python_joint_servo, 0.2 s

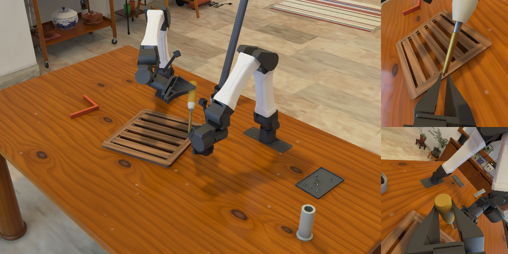R joints 39 11 107 34 25 73, 226 58 200, -42 83 -37, 47 55 69, 31. L joints 0 10 124 45 42 58, 324 148 76, 1 -74 -67, -85 35 -40, 13. Camera 1321 1198 1026, -58 -61 -54, -72 69 -2
right.servo_j([0.685, 0.199, 1.864, 0.590, 0.435, 1.267])
right.gripper.move(0.031)
left.servo_j([0.002, 0.183, 2.157, 0.790, 0.736, 1.017])
left.gripper.move(0.013)

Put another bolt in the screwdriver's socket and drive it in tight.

right.servo_j([0.680, 0.192, 1.864, 0.621, 0.433, 1.257])
right.gripper.move(0.021)
left.servo_j([-0.042, 0.181, 2.119, 0.869, 0.745, 0.967])
